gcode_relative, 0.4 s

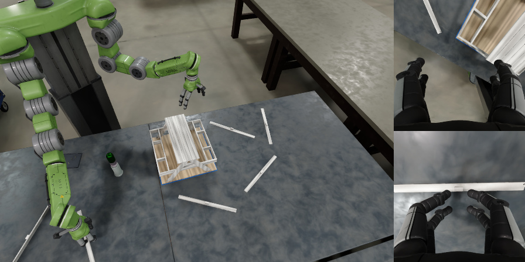R 599 -407 798, 0 1 -100, -96 27 0, 30, tips 18 -23 147, 18 23 147, -18 23 146, -18 -23 146. L 460 399 989, 0 0 -100, 0 -100 0, 126, tips 18 74 147, 18 -74 147, -18 -74 147, -18 74 147. Base. Camera 1148 -278 1909, -43 45 -78, 72 70 0

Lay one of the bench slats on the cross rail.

T1 G91 G1 X0.6 Y-1.7 Z-13.9 A0.0 B-0.3 C-0.5 S29.9
